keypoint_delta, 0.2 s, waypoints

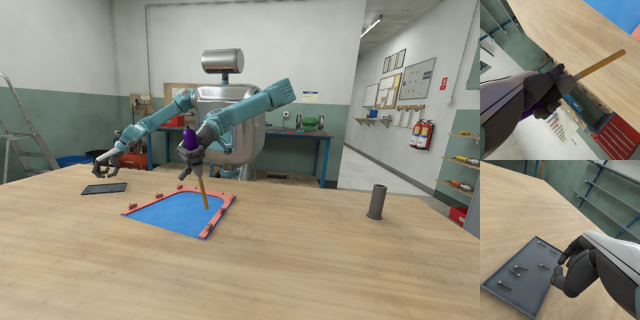R -554 323 878, 9 96 -27, -93 -2 -37, 0, tips 18 37 106, 18 57 108, 7 43 74. L -96 135 502, 32 24 -92, 93 -25 26, 0, tips 65 -96 79, 21 -30 75, 5 -27 62. Base. Camera 353, 1 24 97, 100 -4 0

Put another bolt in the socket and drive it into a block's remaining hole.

R500509486505499504507499501t500499500i500500500m500500500 L500499500504500502496502500t499501501i500500492m500495495
